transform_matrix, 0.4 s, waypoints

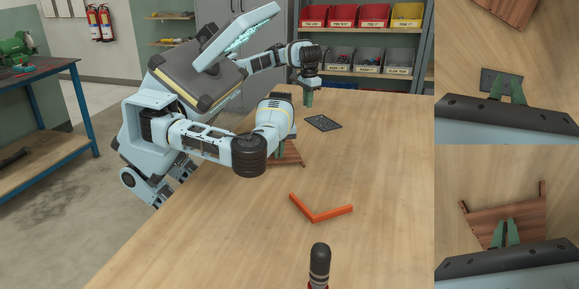R 403 18 27, -3 5 -100, -86 -51 0, 7. L 430 331 107, 0 0 -100, -71 70 0, 17. Base. Camera 734 -1055 674, -42 78 -47, 90 44 -7
right matrix: 0.504 -0.863 -0.034 0.403 -0.861 -0.506 0.052 0.018 -0.062 0.003 -0.998 0.027; gripper: 0.007
left matrix: -0.702 -0.712 -0.001 0.430 -0.712 0.702 0.003 0.331 -0.001 0.003 -1.000 0.107; gripper: 0.017
base: 0.000 0.000 0.000

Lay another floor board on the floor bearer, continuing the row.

right matrix: 0.506 -0.863 -0.001 0.402 -0.863 -0.506 -0.008 0.019 0.006 0.005 -1.000 0.023; gripper: 0.000
left matrix: -0.702 -0.712 -0.001 0.430 -0.712 0.702 0.003 0.330 -0.001 0.003 -1.000 0.107
